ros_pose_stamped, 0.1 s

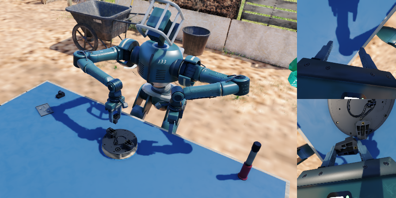R 413 -58 122, 0 -1 -100, 100 -9 0, 56. L 344 252 152, 1 -1 -100, -96 -29 -1, 74. Base. Camera 1257 552 980, -74 -36 -57, -48 87 7
right_pose: {position: {x: 0.4133, y: -0.0580, z: 0.1220}, orientation: {x: 0.739, y: 0.674, z: -0.002, w: 0.002}}
right_gripper: {position: 0.0559}
left_pose: {position: {x: 0.3442, y: 0.2517, z: 0.1516}, orientation: {x: 0.802, y: -0.598, z: 0.006, w: 0.001}}
left_gripper: {position: 0.0739}
base: {forward: 0.0000, left: 0.0000, turn_left: 0.000}

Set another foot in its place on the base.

right_pose: {position: {x: 0.4171, y: -0.0076, z: 0.1263}, orientation: {x: 0.756, y: 0.654, z: 0.000, w: 0.001}}
right_gripper: {position: 0.0470}
left_pose: {position: {x: 0.3330, y: 0.2818, z: 0.1523}, orientation: {x: 0.771, y: -0.636, z: 0.002, w: 0.002}}
base: {forward: -0.0001, left: -0.0002, turn_left: 0.000}
